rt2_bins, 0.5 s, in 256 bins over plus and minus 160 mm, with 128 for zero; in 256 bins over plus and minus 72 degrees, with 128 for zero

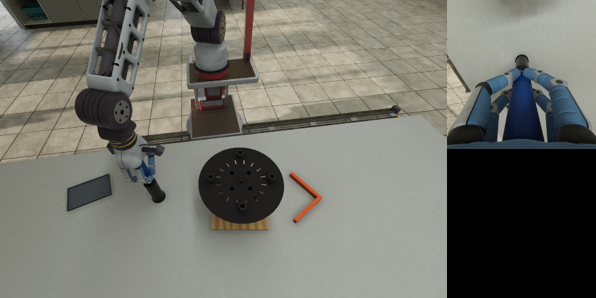R 888 -255 155, 0 -1 -100, 98 -20 0, 3, tips 18 -9 146, 18 10 146, -18 10 145, -18 -9 145. Base. Camera 1235 -47 672, -62 6 -78, 13 99 -3

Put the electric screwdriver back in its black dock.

0 128 128 123 128 128 128 255 128 128 128 128 128 128 128 128 128 128 128 128 128 128 128
